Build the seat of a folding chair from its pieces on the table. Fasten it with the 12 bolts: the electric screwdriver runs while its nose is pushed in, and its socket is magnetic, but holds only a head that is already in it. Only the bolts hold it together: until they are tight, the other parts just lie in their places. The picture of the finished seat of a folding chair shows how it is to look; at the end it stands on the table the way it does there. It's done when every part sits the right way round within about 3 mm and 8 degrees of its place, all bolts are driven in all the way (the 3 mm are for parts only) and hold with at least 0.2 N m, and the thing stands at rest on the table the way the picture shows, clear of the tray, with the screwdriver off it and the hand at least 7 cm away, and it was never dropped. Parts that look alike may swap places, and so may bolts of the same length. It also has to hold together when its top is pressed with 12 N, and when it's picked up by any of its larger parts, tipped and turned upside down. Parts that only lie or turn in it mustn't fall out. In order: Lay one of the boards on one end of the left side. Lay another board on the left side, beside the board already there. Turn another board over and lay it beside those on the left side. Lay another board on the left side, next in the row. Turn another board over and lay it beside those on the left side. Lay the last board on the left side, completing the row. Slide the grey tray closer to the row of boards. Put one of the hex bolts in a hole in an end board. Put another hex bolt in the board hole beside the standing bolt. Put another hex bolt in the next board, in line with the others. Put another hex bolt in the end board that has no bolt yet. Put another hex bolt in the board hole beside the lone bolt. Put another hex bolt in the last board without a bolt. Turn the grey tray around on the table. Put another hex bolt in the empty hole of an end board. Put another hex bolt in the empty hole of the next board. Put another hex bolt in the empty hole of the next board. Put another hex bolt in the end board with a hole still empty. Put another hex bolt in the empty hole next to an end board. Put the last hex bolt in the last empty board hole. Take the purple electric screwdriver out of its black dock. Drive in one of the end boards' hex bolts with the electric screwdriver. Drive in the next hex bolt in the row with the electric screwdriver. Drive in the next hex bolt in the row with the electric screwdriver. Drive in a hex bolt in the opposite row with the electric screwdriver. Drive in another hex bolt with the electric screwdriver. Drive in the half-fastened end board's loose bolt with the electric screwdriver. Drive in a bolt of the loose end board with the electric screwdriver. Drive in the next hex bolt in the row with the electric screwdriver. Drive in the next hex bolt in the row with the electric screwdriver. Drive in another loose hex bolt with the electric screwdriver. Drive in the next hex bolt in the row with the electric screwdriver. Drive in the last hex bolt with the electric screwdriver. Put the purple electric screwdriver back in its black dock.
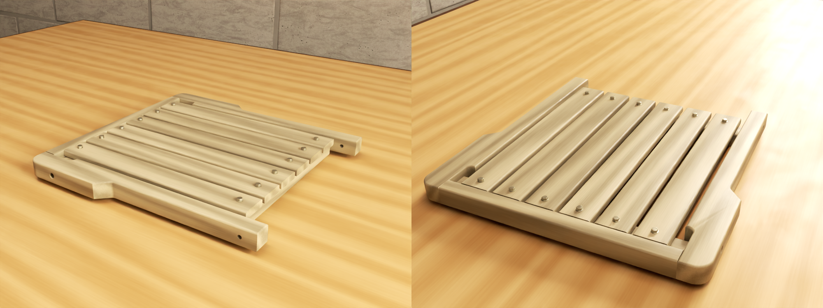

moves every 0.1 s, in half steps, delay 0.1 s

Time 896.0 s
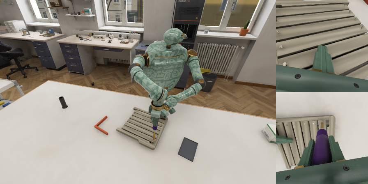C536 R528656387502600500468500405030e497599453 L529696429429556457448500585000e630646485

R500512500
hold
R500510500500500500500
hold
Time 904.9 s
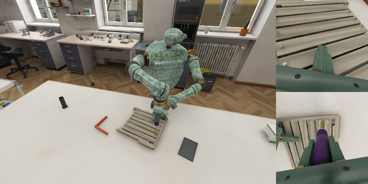C536 R531653393502600500468500405030e492596455 L529696429429556457448500585000e630647485

R502500504
R505506511
R506510512
R505510511
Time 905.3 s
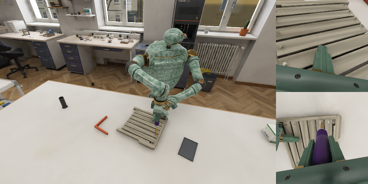C536 R532654394501600500468500405030e491596455 L529696430429556457448500585000e630647485

R504510508
R502510504
R500512500
R500512500
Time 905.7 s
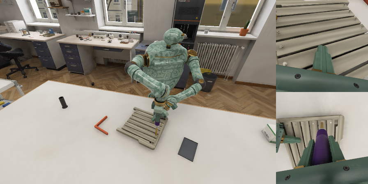C536 R532656395501600500468500405030e490597455 L529696430429556457448500585000e630647485

R500512500
R500510500
R498510499
R500510500
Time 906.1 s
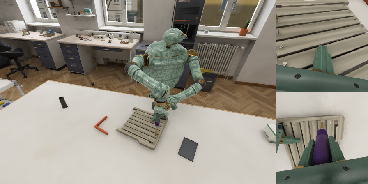C536 R532657395501600499468500405030e490597455 L529696430429556457448500585000e630647485

hold
R500512500
hold
hold
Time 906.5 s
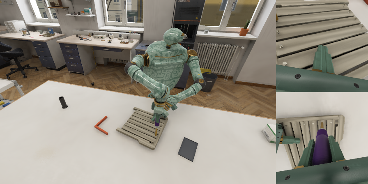C536 R532658396501600500468500405030e490598454 L529696430429556457448500585000e630647485

hold
R498510499
hold
R498510499
